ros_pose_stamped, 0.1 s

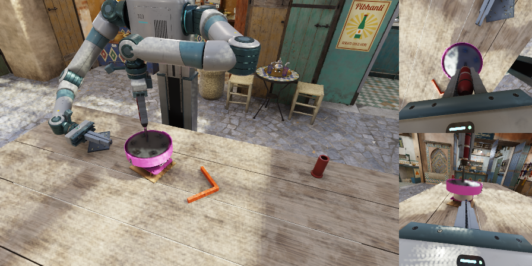R 539 -41 87, -1 99 -12, 100 1 -4, 3. L 514 145 242, -1 0 -100, -82 -57 1, 30. Base. Camera 1125 578 698, -76 -26 -59, -33 94 2
right_pose: {position: {x: 0.5389, y: -0.0411, z: 0.0869}, orientation: {x: -0.534, y: -0.523, z: -0.458, w: 0.481}}
right_gripper: {position: 0.0027}
left_pose: {position: {x: 0.5142, y: 0.1450, z: 0.2420}, orientation: {x: 0.887, y: -0.461, z: -0.004, w: 0.004}}
left_gripper: {position: 0.0302}
base: {forward: 0.0000, left: 0.0000, turn_left: 0.000}

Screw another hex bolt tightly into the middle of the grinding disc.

right_pose: {position: {x: 0.5399, y: -0.0357, z: 0.0848}, orientation: {x: -0.525, y: -0.523, z: -0.471, w: 0.478}}
right_gripper: {position: 0.0058}
left_pose: {position: {x: 0.5141, y: 0.1453, z: 0.2393}, orientation: {x: 0.887, y: -0.461, z: -0.005, w: 0.004}}
left_gripper: {position: 0.0196}
base: {forward: 0.0000, left: -0.0002, turn_left: 0.000}
